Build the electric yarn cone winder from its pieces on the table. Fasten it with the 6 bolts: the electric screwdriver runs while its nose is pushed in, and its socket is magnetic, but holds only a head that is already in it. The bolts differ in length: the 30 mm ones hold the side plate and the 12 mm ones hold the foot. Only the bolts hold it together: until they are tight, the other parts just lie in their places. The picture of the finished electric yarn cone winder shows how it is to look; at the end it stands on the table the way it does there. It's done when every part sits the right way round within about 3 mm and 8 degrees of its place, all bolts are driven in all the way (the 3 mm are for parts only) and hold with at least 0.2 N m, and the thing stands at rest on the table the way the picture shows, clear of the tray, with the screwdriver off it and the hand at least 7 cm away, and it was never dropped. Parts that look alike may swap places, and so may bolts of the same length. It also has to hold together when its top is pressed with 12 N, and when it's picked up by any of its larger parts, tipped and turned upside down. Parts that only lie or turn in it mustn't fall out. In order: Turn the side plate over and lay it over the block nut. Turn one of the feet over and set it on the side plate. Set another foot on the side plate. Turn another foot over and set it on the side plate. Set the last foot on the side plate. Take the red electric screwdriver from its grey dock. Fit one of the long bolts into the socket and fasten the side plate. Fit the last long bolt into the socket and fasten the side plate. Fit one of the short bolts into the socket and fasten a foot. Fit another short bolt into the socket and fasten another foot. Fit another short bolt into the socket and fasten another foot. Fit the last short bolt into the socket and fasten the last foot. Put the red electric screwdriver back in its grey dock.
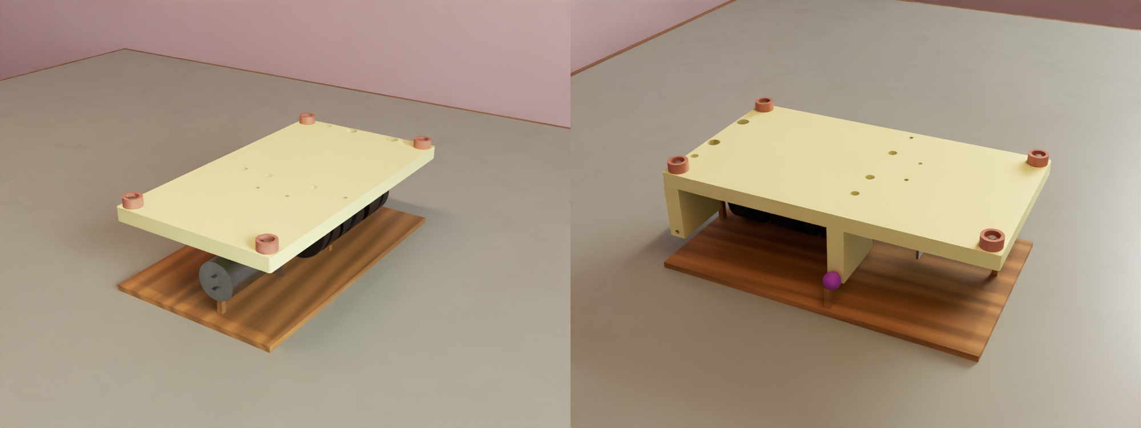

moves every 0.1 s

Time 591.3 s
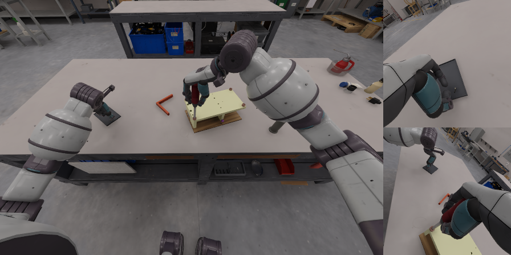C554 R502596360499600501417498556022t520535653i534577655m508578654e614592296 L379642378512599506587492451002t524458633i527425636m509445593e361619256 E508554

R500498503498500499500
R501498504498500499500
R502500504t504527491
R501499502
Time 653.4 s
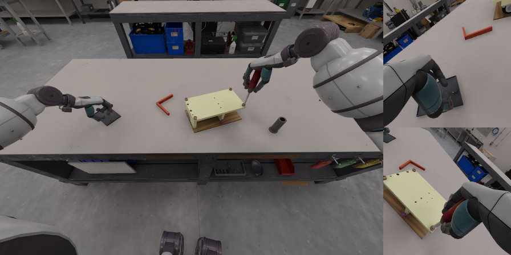C554 R571596385500600499441501581022t520536653i533578655m509577654e641580274 L374642378510599496452502412003t524459634i526425636m508446593e330570250 E508554

R500506501
R500506501499500500500
Ri499487496
hold
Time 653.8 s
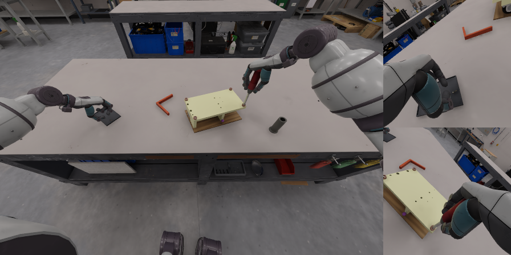C554 R571597385501600498441502581021t519536653i534577655m509577654e641580274 L374642378510599496452502412003t524459634i526425636m508446593e330570250 E508554

R500501501i498487496
hold
R500502500
R500502499
R500502498
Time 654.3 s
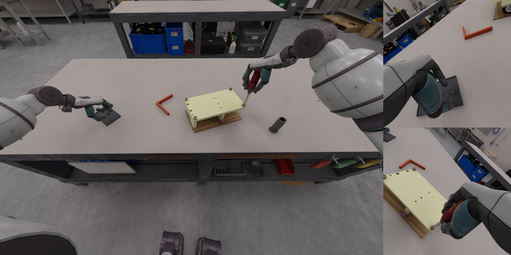C554 R571597385501600498441502581021t519536653i534577655m509578654e641580274 L374642378510599496452502412003t524459634i526425636m508446593e330570250 E508554

R501502499
hold
R502502500
R501502501
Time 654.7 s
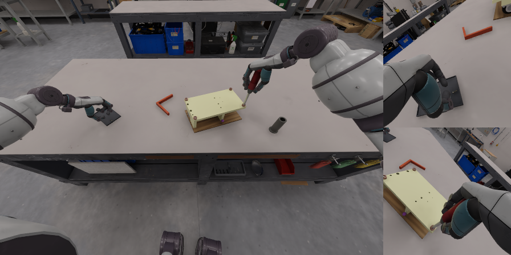C554 R571597385500600498441501581021t519536653i534577655m509578654e641580274 L374642378510599496452502412003t524459634i526425636m508446593e330570250 E508554

hold
R499502501
R499500501
R500497501
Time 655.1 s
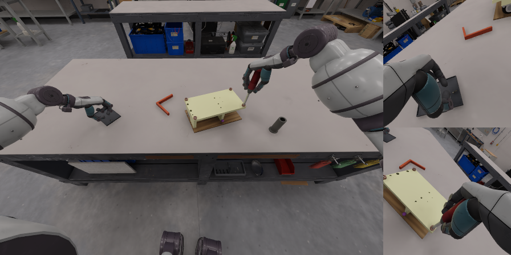C554 R571597385500600498441502581022t519536653i534577655m509577654e641580274 L374642378510599496452502412003t524459634i526425636m508446593e330570250 E508554

R500497500
hold
Rt504526492
hold
